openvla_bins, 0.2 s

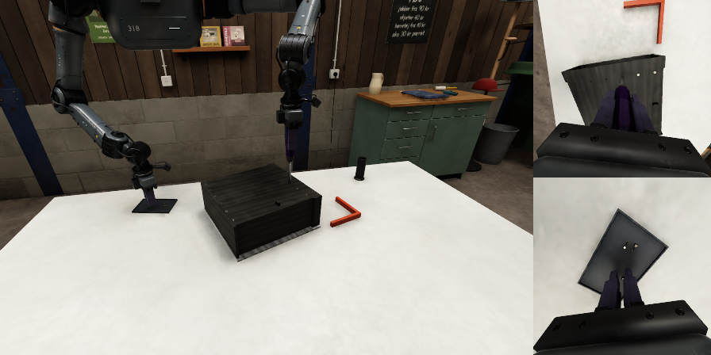R -458 96 1025, 1 88 47, 65 35 -67, 12. L 81 -111 871, 2 88 47, 18 46 -87, 27. Base. Camera 581, -2 -89 -46

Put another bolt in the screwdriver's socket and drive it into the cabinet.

128 128 128 128 128 128 31 128 126 127 128 128 128 0 128 128 128
